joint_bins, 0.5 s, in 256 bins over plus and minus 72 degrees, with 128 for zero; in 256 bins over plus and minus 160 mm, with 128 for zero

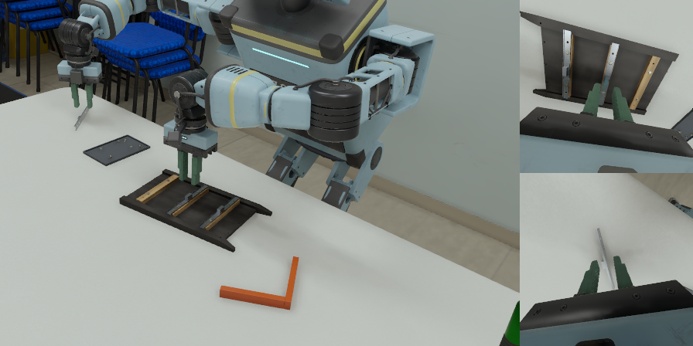R joints 91 98 -72 109 -90 77 -28, 366 -555 805, -1 0 -100, -65 76 1, 27. L joints 125 13 -97 97 91 -83 94, 472 -1 839, 1 0 -100, 17 -98 0, 22. Torso joints 337. Base. Camera 1208 744 1461, -69 -52 -50, -63 77 8

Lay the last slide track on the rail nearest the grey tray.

126 131 125 127 128 123 124 63 128 128 128 128 128 128 128 51 128 128 128 128
